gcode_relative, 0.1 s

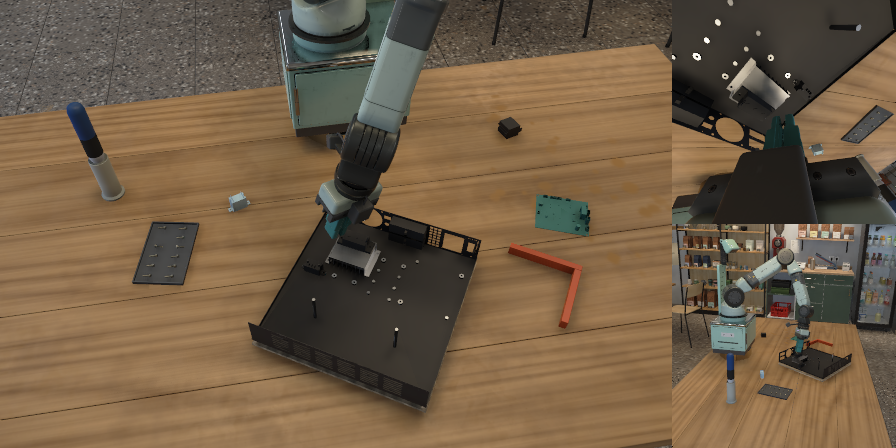R 397 -81 101, -13 -23 -97, 42 -89 16, 6. Camera 1050 -163 892, -64 8 -76, 15 99 -2

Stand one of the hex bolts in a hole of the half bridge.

G91 G1 X5.9 Y18.4 Z-1.0 A-1.0 B4.1 C6.8 S4.2
